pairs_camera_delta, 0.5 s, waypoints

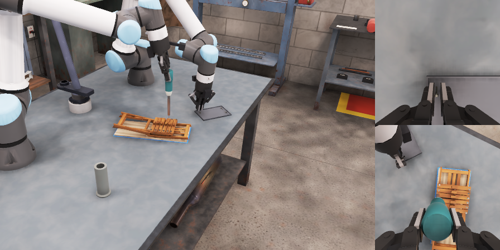R -80 -205 1383, 21 84 50, -3 52 -86, 34. L 58 -91 1605, -12 74 66, 91 -19 38, 8. Camera 772, 3 -86 -51

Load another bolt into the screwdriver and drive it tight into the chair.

R: position x=+0 y=-1 z=+0 grip=-34 | L: position x=-1 y=+8 z=+5 rotation rx=-0.1 ry=+0.0 rz=-0.1 grip=+1
